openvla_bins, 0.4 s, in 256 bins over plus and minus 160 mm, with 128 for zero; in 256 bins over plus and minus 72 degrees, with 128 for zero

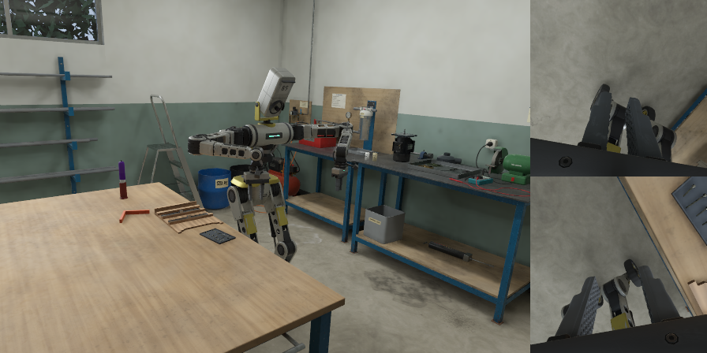R -44 98 1768, -3 97 26, -95 5 -29, 42. L 412 66 2101, -2 97 25, -61 19 -77, 17. Base. Camera 708, 3 -97 -25

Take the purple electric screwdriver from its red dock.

122 128 128 128 129 128 98 126 129 123 128 129 128 39 128 128 128
